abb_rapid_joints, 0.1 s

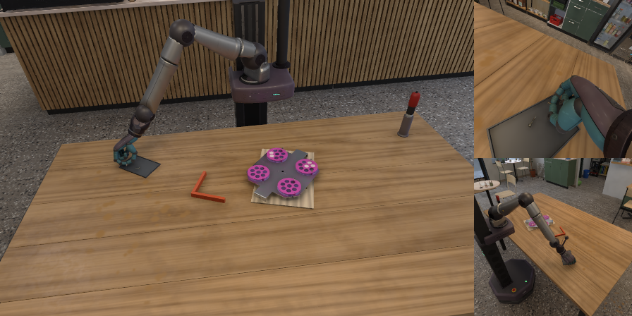R joints 66 63 -2 82 -42 -7 70, 350 -584 8, 34 3 -94, 7 -100 0, 0, tips 18 39 106, 19 52 108, 7 44 69, -10 41 62, -21 39 56. Torso joints 667. Base. Camera 1455 -187 877, -78 5 -62, 10 99 -4
MoveAbsJ [66.0,62.7,-2.0,81.6,-42.0,-6.9,70.3], vmax, fine, tool0;
g_MoveTo 0.0;
Set_thumb [17.6,38.6,105.8];
Set_index [19.1,51.6,107.8];
Set_middle [6.7,44.0,69.1];
Set_ring [-9.9,40.5,61.9];
Set_little [-21.5,39.5,56.2];
Set_torso [667.2];
Set_base [0.0,0.0,0.0];

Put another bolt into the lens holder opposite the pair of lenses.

MoveAbsJ [66.0,62.2,-1.9,81.8,-42.0,-6.7,70.3], vmax, fine, tool0;
Set_thumb [17.6,39.6,105.8];
Set_index [19.1,49.7,106.8];
Set_middle [6.7,43.9,69.0];
Set_ring [-9.9,40.6,61.7];
Set_little [-21.4,39.5,56.1];
